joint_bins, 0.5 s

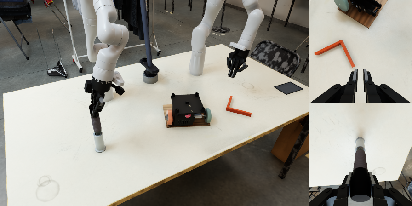R joints -9 18 -3 106 25 59 76, 435 -480 221, -3 -34 -94, 99 -12 1, 33. L joints -28 17 -13 124 -24 43 114, 381 321 155, 6 -33 -94, -99 -17 0, 12. Camera 1190 -627 787, -71 39 -59, 48 88 1

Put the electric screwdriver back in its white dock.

128 131 129 132 130 122 125 71 128 128 128 128 128 128 128 36
